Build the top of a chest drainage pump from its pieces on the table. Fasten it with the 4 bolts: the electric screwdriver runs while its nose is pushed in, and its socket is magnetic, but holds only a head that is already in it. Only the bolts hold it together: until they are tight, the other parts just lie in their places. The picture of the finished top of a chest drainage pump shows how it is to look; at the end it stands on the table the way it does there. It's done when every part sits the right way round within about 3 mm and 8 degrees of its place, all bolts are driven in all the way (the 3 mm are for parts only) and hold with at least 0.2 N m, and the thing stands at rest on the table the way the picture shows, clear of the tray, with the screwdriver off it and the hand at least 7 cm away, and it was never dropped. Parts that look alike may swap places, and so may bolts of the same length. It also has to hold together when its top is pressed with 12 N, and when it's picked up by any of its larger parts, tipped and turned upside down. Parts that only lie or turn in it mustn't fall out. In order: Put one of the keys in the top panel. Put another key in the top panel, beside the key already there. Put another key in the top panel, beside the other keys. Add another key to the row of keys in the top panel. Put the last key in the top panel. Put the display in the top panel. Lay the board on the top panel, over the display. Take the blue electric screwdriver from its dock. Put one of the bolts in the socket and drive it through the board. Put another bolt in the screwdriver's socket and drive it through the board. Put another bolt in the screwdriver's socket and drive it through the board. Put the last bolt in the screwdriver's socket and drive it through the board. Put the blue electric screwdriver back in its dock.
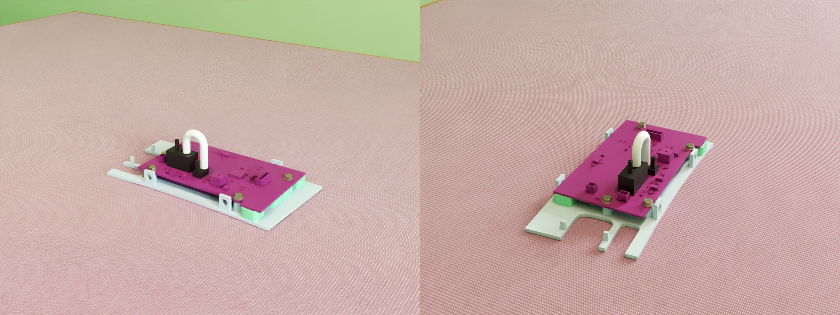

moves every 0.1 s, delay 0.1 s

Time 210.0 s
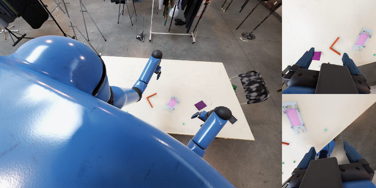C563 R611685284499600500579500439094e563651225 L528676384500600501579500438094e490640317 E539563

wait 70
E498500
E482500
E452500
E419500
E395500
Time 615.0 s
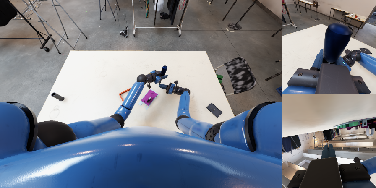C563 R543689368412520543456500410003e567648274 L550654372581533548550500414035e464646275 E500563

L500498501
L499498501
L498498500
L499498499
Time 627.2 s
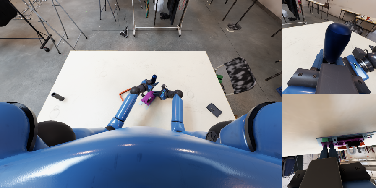C563 R532700351433565536453501412009e557652252 L533669364572533562565500424035e454652258 E500563

hold
L501499502
L500499502
L499500502500500499500
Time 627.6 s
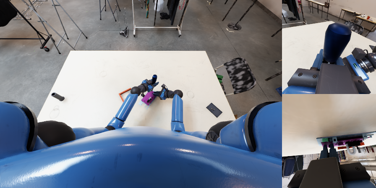C563 R532700351433565536453501412009e557652252 L533669365572533561565501424035e454651258 E500563

L499500501
L499500500
L500500500
L500501500
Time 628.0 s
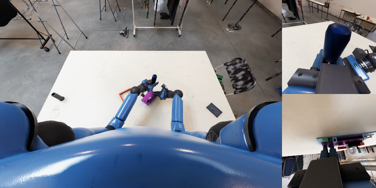C563 R532700351433565536453501412009e557652252 L533669365572533561565500424035e454652258 E500563

hold
hold
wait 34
L500501500
L500503500
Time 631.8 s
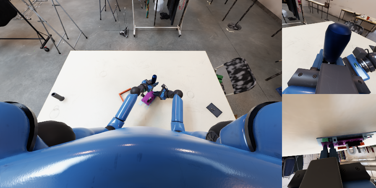C563 R532700351433565536453501412009e557652252 L533669365572533561565500424035e454652258 E500563

L500503500
L500503500
L500503500
L500504500
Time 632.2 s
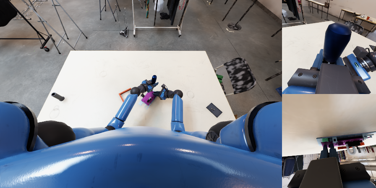C563 R532700351433565536453501412009e557652252 L533670365572533561565500424035e454652258 E500563

hold
L500504501
hold
hold
